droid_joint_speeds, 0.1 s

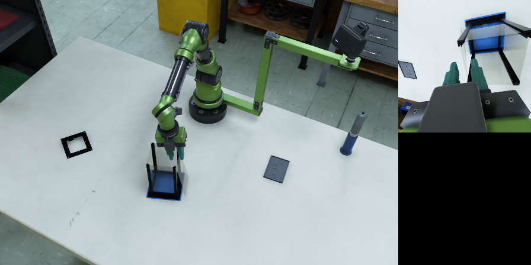R joints -1 20 7 92 -17 84 -41, 412 81 195, -6 15 -99, 36 -92 -16, 26. Camera 1149 536 1326, -58 -29 -76, -46 89 1

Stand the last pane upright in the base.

[-0.03, 0.05, 0.01, 0.10, 0.07, -0.19, 0.09, 0.72]
